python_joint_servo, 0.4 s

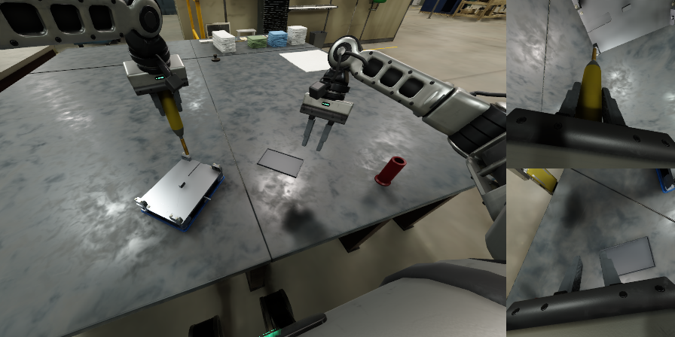R joints 70 58 -60 90 -80 106 -98, 426 -298 154, -23 27 -94, 76 65 0, 30. L joints 111 7 -112 61 102 -75 61, 598 48 229, 31 5 -95, -18 98 -1, 34. Torso joints 347. Base. Head -18 47. Camera 116 -25 460, 65 -21 -73, -31 -95 0
right.servo_j([1.215, 1.017, -1.043, 1.569, -1.398, 1.851, -1.702])
right.gripper.move(0.030)
left.servo_j([1.946, 0.122, -1.952, 1.059, 1.781, -1.318, 1.071])
left.gripper.move(0.034)
torso.move(0.347)
base.move(0.000, 0.000, 0.000)
head.move(-0.317, 0.818)

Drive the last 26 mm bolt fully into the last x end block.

right.servo_j([1.215, 1.016, -1.043, 1.566, -1.398, 1.852, -1.703])
left.servo_j([1.935, 0.123, -1.955, 1.066, 1.771, -1.307, 1.079])
left.gripper.move(0.000)
head.move(-0.316, 0.818)
